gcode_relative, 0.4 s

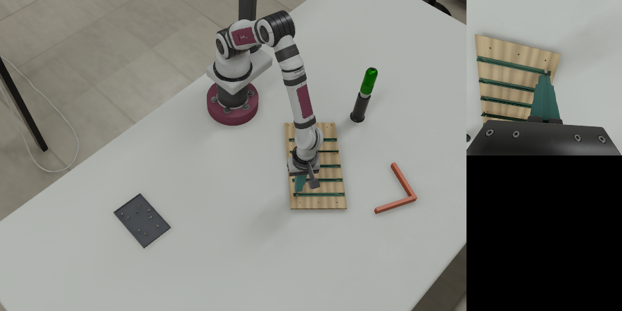R 376 -105 48, 1 0 -100, -60 -80 0, 0. Camera 769 -769 1345, -39 39 -83, 71 71 0

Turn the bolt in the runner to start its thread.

G91 G1 X2.8 Y-4.9 Z-7.1 A0.0 B0.0 C0.0 S0.2
